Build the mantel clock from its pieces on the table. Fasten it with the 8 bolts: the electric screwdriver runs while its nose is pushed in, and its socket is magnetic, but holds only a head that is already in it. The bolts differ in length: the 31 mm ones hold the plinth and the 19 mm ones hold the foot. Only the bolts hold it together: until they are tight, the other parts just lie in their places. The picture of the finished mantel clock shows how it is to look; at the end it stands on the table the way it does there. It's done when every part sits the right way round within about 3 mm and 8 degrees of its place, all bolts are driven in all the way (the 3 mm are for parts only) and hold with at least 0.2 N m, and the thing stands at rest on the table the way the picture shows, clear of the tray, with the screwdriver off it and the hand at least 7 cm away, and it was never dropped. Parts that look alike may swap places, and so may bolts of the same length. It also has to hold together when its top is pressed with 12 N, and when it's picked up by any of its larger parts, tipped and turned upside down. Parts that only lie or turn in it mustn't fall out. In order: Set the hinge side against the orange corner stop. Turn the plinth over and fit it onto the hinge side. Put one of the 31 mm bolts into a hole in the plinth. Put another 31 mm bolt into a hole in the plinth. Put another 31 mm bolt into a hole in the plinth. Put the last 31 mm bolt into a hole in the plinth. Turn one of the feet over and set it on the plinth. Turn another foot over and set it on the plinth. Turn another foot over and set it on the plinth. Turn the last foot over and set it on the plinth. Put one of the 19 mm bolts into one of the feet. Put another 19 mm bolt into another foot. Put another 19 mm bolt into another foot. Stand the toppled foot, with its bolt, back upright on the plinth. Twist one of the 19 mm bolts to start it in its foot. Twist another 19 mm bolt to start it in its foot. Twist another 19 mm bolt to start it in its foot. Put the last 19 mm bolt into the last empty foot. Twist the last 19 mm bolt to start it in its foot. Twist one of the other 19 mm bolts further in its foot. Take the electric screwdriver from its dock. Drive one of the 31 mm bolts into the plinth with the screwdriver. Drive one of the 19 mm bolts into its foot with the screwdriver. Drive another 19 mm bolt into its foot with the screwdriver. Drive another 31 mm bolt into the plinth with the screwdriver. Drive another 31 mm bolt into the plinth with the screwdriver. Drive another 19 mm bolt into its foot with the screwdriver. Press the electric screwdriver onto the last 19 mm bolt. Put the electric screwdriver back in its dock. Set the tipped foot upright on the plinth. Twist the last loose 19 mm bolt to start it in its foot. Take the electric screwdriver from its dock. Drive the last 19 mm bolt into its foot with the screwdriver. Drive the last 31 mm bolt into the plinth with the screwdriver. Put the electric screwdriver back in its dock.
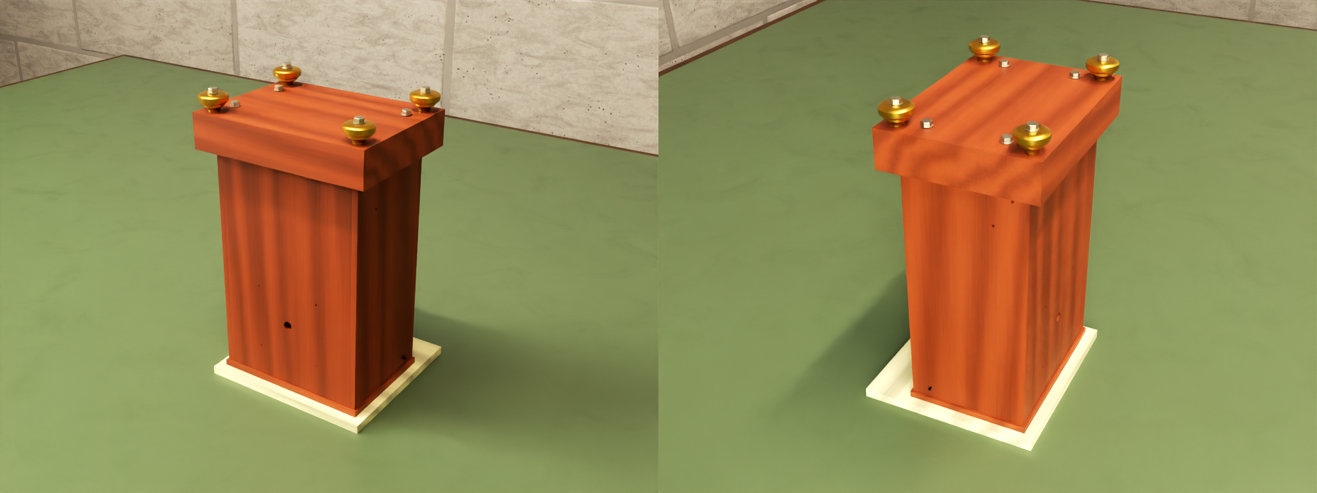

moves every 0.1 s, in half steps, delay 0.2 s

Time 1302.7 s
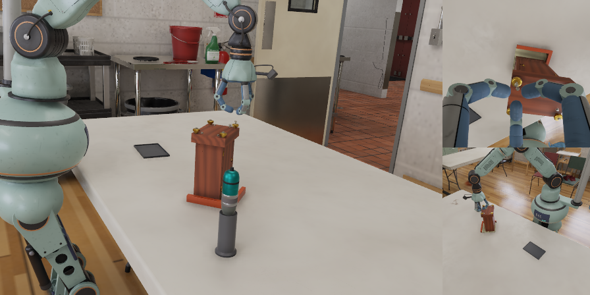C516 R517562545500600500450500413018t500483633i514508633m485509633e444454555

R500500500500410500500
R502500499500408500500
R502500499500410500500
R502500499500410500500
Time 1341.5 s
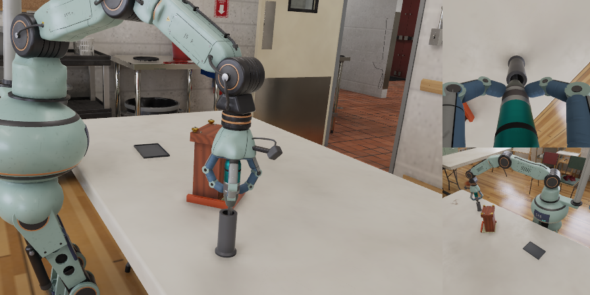C516 R513583460499600500413499450028t500476631i519510631m481509631e449487509

R499412522503500501500
R500428546503498503500
R501442569502498504500m514493491
R501454584502500504500
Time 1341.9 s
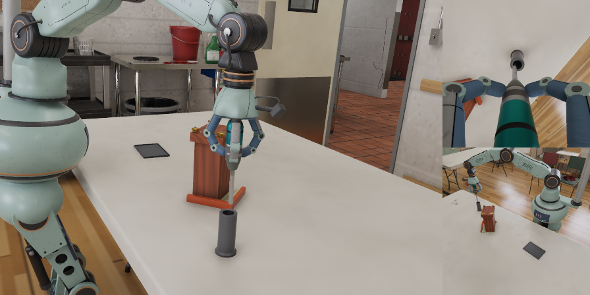C516 R512563463499600501413500450028t500476631i519510631m481509631e446476514

R502456591502498504500
R504458590
R503458588501498502500
R503458588500496500500i485493491
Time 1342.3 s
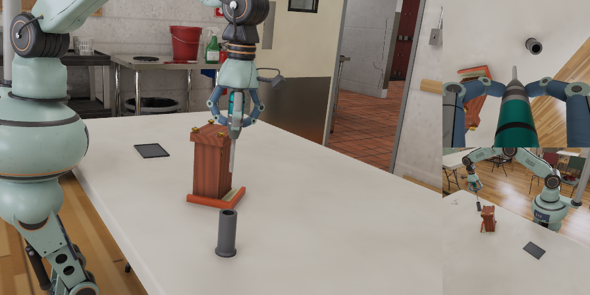C516 R513553481496600502414498449028t500476631i519510631m481509631e444463526

R502456591499496498500
R499456590499496498500
R501456589501494497500
R502458591501494497500t500508495
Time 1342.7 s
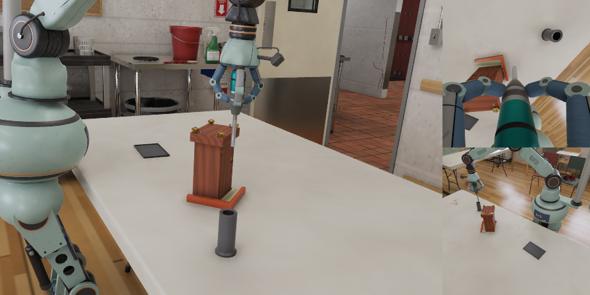C516 R514544501497600501415498447028t500476631i519510631m481509631e439453537

R503466592499494498500
R503478592499494498500
R504488585502494499500
R502496575503494501500
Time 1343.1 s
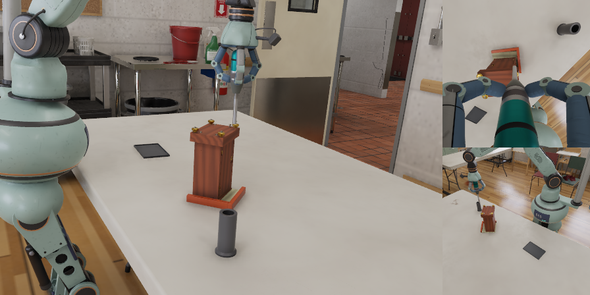C516 R514536521499600499418499443028t500476631i519510631m481509631e435447548

R502500566502494499500
R501504554502494499500
R501512532i486492490
R499516513
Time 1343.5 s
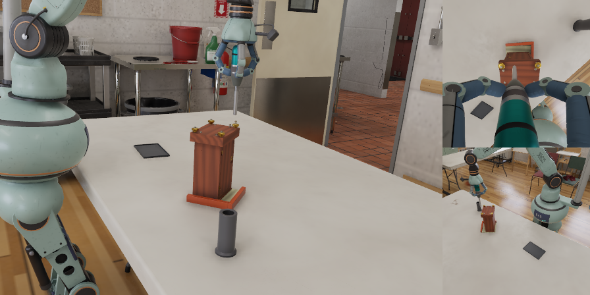C516 R515536537500600500421500439028t500476631i519510631m481509631e434445554

hold
R500500500
hold
hold
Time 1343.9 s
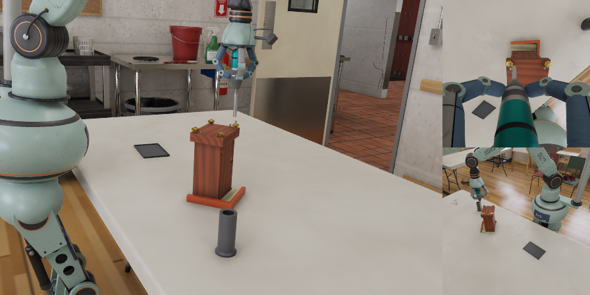C516 R515538540500600501421500439028t500476631i519510631m481509631e434445554

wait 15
Rt500509496
hold
hold
Ri486492490
hold
hold
hold
hold
hold
hold
hold
hold
hold
hold
hold
hold
Rt500509495
hold
hold
hold
Ri486491490
hold
hold
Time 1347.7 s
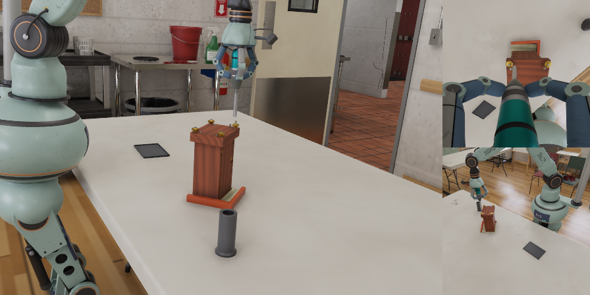C516 R515538540500600501421500439028t500476631i519510631m481509631e434445554

hold
hold
hold
hold
hold
Ri486492491
hold
hold
hold
Rm513493491
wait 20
Rm513492491
hold
hold
